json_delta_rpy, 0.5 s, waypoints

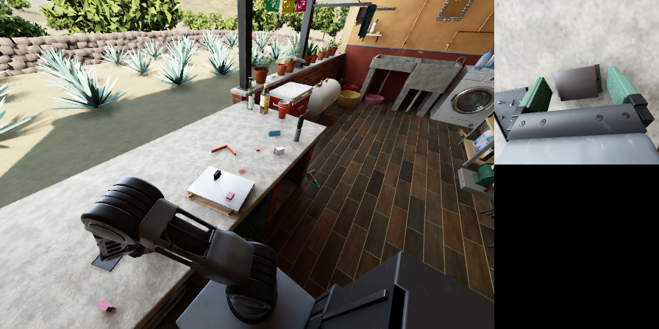R 488 124 28, 18 -45 -88, -93 -37 0, 94. Base. Head -50 42. Camera -6 103 733, 48 -57 -67, -77 -64 0

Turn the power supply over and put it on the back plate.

{"arm": {"position": {"x": 1.3, "y": -1.7, "z": -7.0}, "rotation": {"roll": 23.6, "pitch": 9.3, "yaw": 1.5}, "grip": 0.79}, "head": {"pan": 0.1, "tilt": 0.1}}
